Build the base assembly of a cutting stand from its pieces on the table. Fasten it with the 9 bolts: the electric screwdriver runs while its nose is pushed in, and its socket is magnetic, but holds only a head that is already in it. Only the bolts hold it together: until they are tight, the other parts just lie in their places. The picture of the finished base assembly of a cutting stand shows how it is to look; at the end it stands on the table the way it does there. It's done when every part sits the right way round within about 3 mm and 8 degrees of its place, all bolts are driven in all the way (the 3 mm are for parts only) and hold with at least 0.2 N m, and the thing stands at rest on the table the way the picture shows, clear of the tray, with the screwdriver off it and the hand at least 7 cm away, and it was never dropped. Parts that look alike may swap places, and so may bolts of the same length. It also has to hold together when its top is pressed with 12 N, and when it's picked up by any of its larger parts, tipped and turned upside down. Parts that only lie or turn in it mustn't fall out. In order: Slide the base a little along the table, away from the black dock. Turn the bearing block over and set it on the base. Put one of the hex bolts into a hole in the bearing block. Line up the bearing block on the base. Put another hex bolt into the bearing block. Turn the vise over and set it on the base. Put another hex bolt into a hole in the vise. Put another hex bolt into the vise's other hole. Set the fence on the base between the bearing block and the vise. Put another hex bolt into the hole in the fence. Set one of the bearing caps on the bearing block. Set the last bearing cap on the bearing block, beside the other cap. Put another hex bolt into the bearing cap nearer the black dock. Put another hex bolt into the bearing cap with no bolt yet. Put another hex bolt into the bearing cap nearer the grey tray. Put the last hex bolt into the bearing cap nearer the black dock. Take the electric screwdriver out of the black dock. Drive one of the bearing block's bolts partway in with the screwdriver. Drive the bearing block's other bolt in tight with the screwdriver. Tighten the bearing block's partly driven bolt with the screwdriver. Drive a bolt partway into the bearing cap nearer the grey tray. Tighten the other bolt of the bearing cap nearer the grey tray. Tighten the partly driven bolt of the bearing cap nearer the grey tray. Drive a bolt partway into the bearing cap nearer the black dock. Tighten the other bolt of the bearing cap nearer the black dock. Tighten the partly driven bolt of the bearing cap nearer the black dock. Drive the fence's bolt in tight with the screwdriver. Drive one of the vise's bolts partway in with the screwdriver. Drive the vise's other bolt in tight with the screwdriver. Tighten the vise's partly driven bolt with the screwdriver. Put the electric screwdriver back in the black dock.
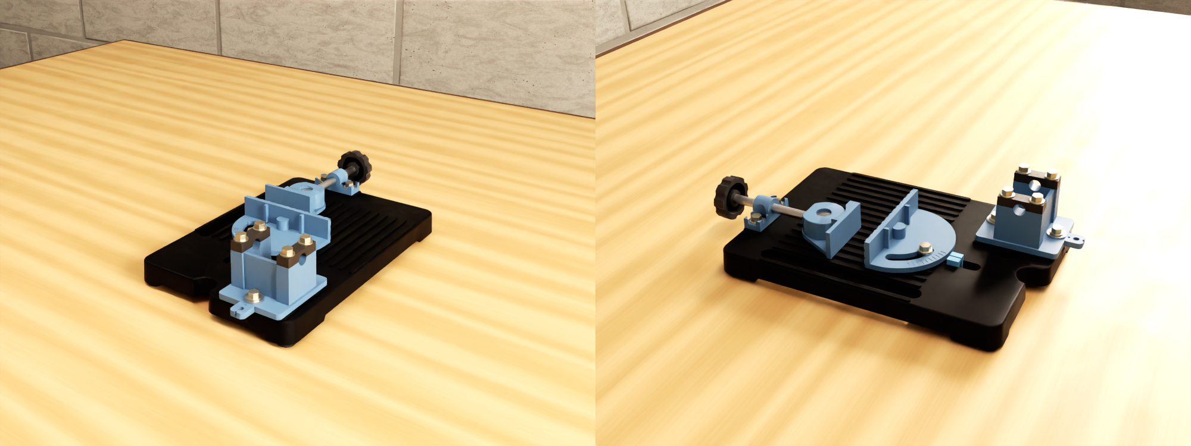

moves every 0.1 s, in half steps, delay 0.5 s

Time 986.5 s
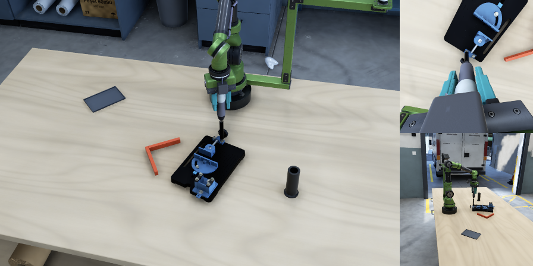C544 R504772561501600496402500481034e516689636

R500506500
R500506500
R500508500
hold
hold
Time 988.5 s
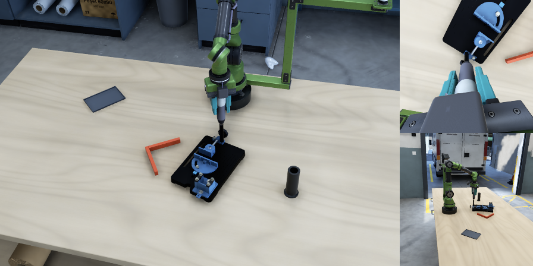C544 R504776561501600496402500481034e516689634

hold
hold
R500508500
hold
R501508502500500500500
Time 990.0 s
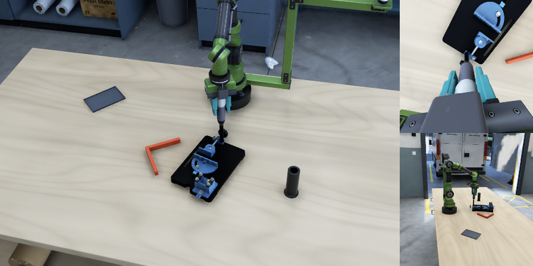C544 R504777561501600496402500480034e516689634

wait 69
R500498500
R500486500
R501476502
R501464502
R500458500
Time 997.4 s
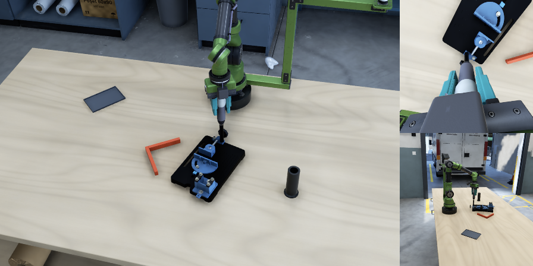C544 R504777561501600496402500480034e516689634

R500452500
R500444500
R502436499
R507434495
R514438488500496500500
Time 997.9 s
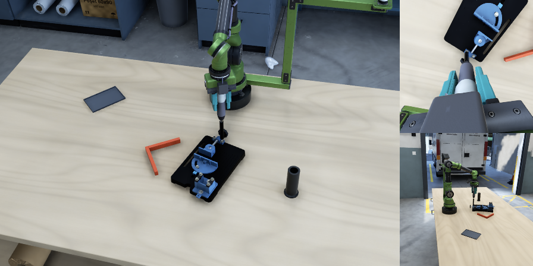C544 R504770561501600496402500480034e517689637

R530458468500492500500
R550482448500488500500
R562496434500486500500
R567502430500484500500
R569502429499482498500
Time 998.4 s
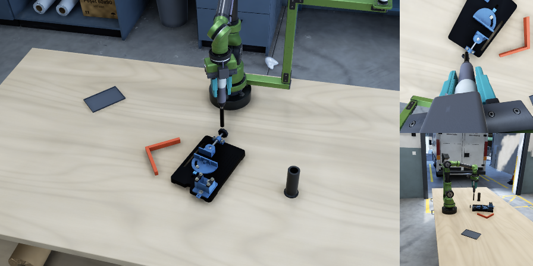C544 R506753560501600496402500479034e517689639

R569500429497482499500
R564500433498484501500
R560500439500486500500
R554498448499486498500
R546498453497488499500
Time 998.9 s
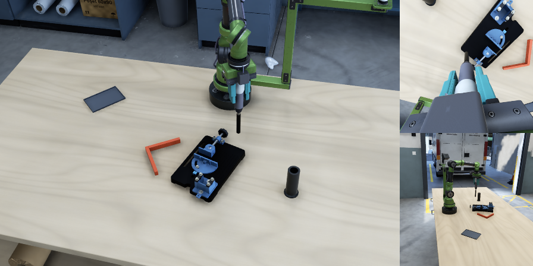C544 R522751543501600497406500466034e515690622

R543496457498488501500
R544496459500488500500
R542498459499490498500
R542498459499490498500
R544496459498488501500
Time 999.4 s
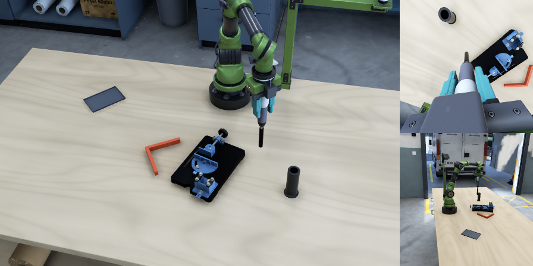C544 R538751527502600496411500453034e517695604

R544496459498488501500
R544496459500488500500
R542494459500490500500
R538494465499490498500
R530496473499492498500
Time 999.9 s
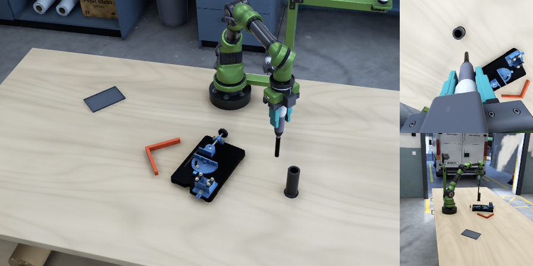C544 R550751516502600497417500444034e522703590

R519496482
hold
hold
hold
hold
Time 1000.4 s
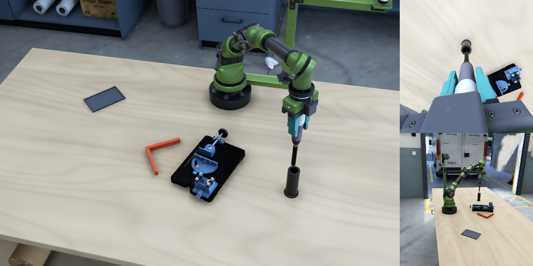C544 R560750506503600497423501437034e532717576

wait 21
R498504501
R495512504
R494520507
R495524509
R496526506
R497526503499500503500
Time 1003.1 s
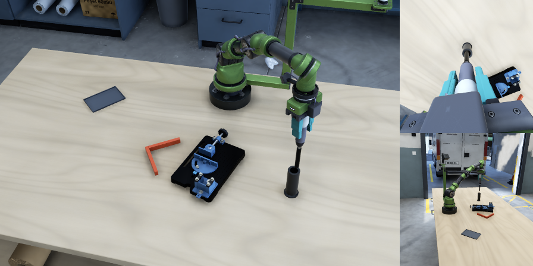C544 R561750505503600497423500436034e533719575

R498528501
R501532502500500500500
R501538502
R500546500
R500552500
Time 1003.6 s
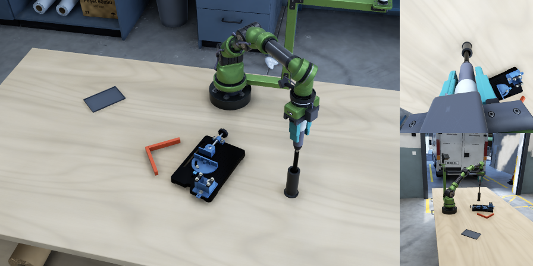C544 R560756506503600497423500436034e529713579

R500554500
R500548500
R500538500
R500528500
R500522500
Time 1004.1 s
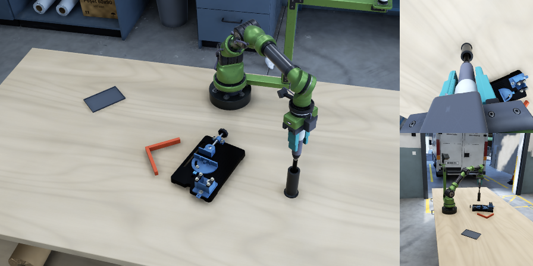C544 R560767506502600496423500436034e527712579

R500518500
R500514500
R499512503
R501506502
hold
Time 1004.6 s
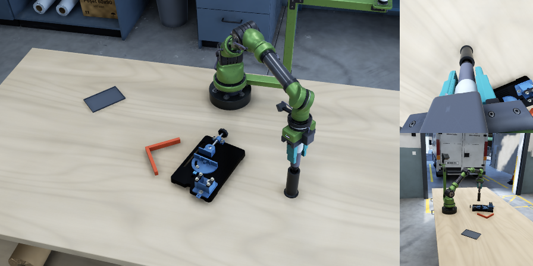C544 R560779506502600496423500436034e526713578

hold
hold
hold
hold
hold
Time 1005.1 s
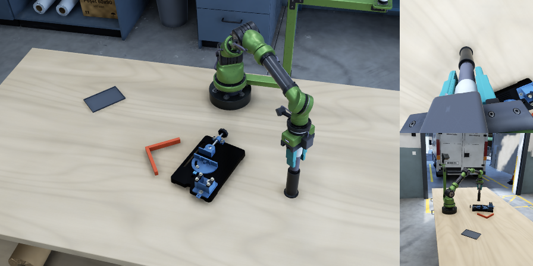C544 R560782506502600496423499436034e526713578

hold
R501502502502500499522
hold
hold
hold
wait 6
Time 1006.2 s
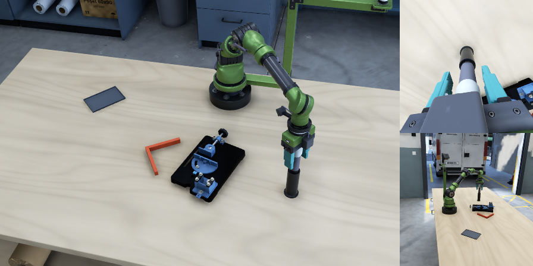C544 R560782506502600497423500436056e526713578

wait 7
R500492500
R500476500
R500456500
R500438500
R500428500
R502428499
R501436497
R499450498
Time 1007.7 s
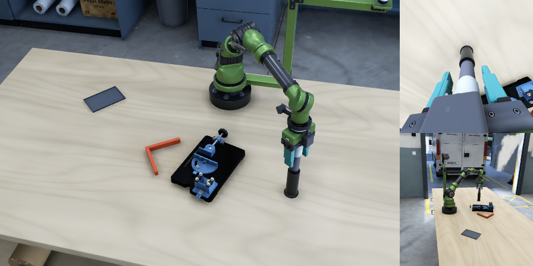C544 R560777506502600497423500436056e526713579

R500468500
R500486500
hold
hold
hold
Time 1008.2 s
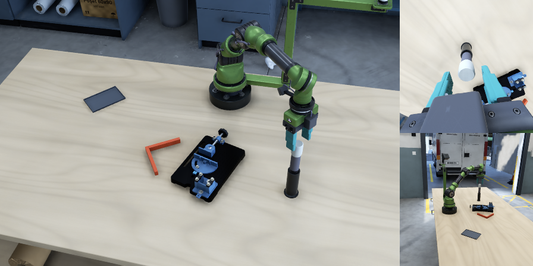C544 R560759506502600497423500436056e529713579

hold
hold
hold
hold
hold
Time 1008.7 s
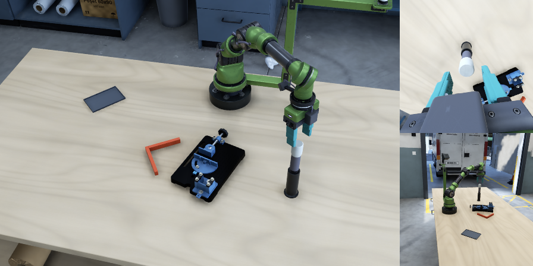C544 R560757506502600497423500436056e529713579

hold
hold
hold
hold
hold
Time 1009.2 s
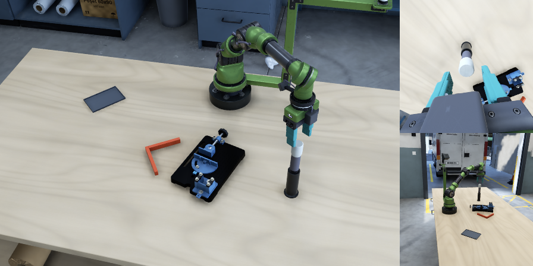C544 R560757506502600497423500436056e529713578

done
